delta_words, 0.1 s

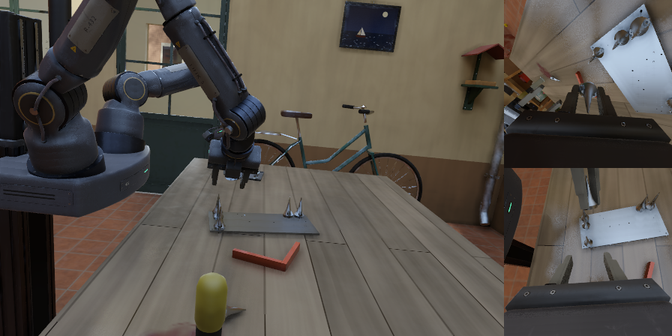R -33 243 867, -10 76 64, 99 6 9, 56. L -33 260 1012, 9 77 -63, 59 47 65, 32. Base. Camera 415, 2 23 97, 100 -9 0

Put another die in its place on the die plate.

R left 8 up 17 near 31 tipnear 12 cw 8 tipleft 4 L right 7 down 17 away 12 tipaway 8 cw 14 tipright 9 close 32 B500500500
